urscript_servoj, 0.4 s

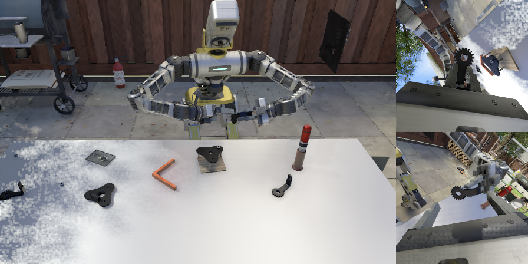R joints 75 45 -67 89 -36 72 -115, 439 -64 963, -27 90 -34, 62 43 65, 110. L joints 71 39 -66 90 -40 67 157, 436 19 948, -28 -91 -30, 72 1 -70, 20. Torso joints 281. Base. Camera 1549 -380 1685, -80 15 -58, 18 98 1
servoj([1.3012, 0.7910, -1.1753, 1.5555, -0.6306, 1.2537, -1.9988]) # right
rq_move(0) # right
servoj([1.2320, 0.6873, -1.1509, 1.5628, -0.6965, 1.1650, 2.7456]) # left
rq_move(208) # left
set_torso([0.281])
set_base([0.000, 0.000, 0.0000])

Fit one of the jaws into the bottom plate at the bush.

servoj([1.2629, 0.7685, -1.1608, 1.5291, -0.5940, 1.2375, -2.0181]) # right
servoj([1.2147, 0.6748, -1.1454, 1.5668, -0.6806, 1.1369, 2.7474]) # left
rq_move(255) # left
set_base([0.000, 0.000, -0.0003])
